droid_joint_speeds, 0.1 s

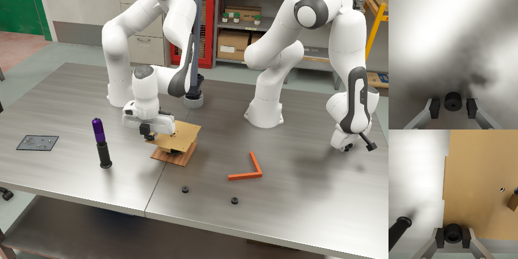R joints 117 54 -77 135 70 57 -8, 444 -67 872, 0 0 -100, 0 100 0, 24. L joints -29 25 -27 150 59 13 -68, 199 717 778, 0 0 -100, 70 -71 0, 38. Camera 1357 329 1653, -77 -19 -61, -24 97 1

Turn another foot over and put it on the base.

[-0.03, 0.01, 0.05, 0.00, 0.03, -0.03, -0.02, 1.00, -0.05, 0.03, 0.04, -0.01, 0.05, -0.01, -0.04, 1.00]
